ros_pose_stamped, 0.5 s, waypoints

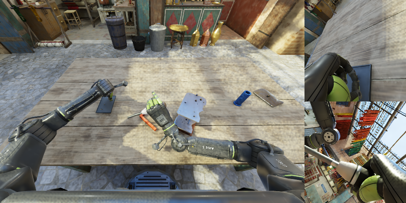R 439 10 167, 95 26 -15, -2 55 84, 0, tips 15 43 122, 21 49 125, 4 44 121, -12 47 122, -27 89 109. L 576 280 35, 0 10 -100, -86 -50 -5, 0, tips 18 -39 106, 20 -51 108, 6 -45 63, -10 -43 56, -22 -41 51. Base. Head 0 50. Camera 100 1 574, 64 0 -77, 0 -100 0
right_pose: {position: {x: 0.4391, y: 0.0096, z: 0.1666}, orientation: {x: 0.274, y: 0.707, z: 0.389, w: 0.523}}
right_gripper: {position: 0.0000}
right_thumb: {thumb_x: 0.0150, thumb_y: 0.0431, thumb_z: 0.1220}
right_index: {index_x: 0.0211, index_y: 0.0494, index_z: 0.1252}
right_middle: {middle_x: 0.0041, middle_y: 0.0442, middle_z: 0.1211}
right_ring: {ring_x: -0.0120, ring_y: 0.0472, ring_z: 0.1219}
right_little: {little_x: -0.0275, little_y: 0.0891, little_z: 0.1092}
left_pose: {position: {x: 0.5759, y: 0.2802, z: 0.0346}, orientation: {x: -0.866, y: 0.497, z: 0.025, w: 0.042}}
left_gripper: {position: 0.0000}
left_thumb: {thumb_x: 0.0177, thumb_y: -0.0390, thumb_z: 0.1064}
left_index: {index_x: 0.0196, index_y: -0.0515, index_z: 0.1081}
left_middle: {middle_x: 0.0065, middle_y: -0.0451, middle_z: 0.0631}
left_ring: {ring_x: -0.0101, ring_y: -0.0428, ring_z: 0.0561}
left_little: {little_x: -0.0222, little_y: -0.0414, little_z: 0.0513}
base: {forward: 0.0000, left: 0.0000, turn_left: 0.000}
head: {pan: 0.001, tilt: 0.872}

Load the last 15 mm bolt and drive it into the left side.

right_pose: {position: {x: 0.4389, y: 0.0095, z: 0.1671}, orientation: {x: 0.274, y: 0.708, z: 0.388, w: 0.522}}
right_thumb: {thumb_x: 0.0187, thumb_y: 0.0635, thumb_z: 0.1135}
right_index: {index_x: 0.0181, index_y: 0.0213, index_z: 0.1092}
right_middle: {middle_x: 0.0043, middle_y: 0.0434, middle_z: 0.1206}
right_ring: {ring_x: -0.0120, ring_y: 0.0474, ring_z: 0.1219}
right_little: {little_x: -0.0274, little_y: 0.0893, little_z: 0.1095}
left_pose: {position: {x: 0.5660, y: 0.2719, z: 0.0360}, orientation: {x: -0.818, y: 0.570, z: 0.055, w: 0.054}}
left_gripper: {position: 0.0009}
left_thumb: {thumb_x: 0.0184, thumb_y: -0.0430, thumb_z: 0.1046}
left_index: {index_x: 0.0204, index_y: -0.0473, index_z: 0.1054}
left_middle: {middle_x: 0.0065, middle_y: -0.0451, middle_z: 0.0636}
left_ring: {ring_x: -0.0102, ring_y: -0.0430, ring_z: 0.0559}
left_little: {little_x: -0.0214, little_y: -0.0414, little_z: 0.0514}
base: {forward: 0.0000, left: -0.0001, turn_left: -0.001}
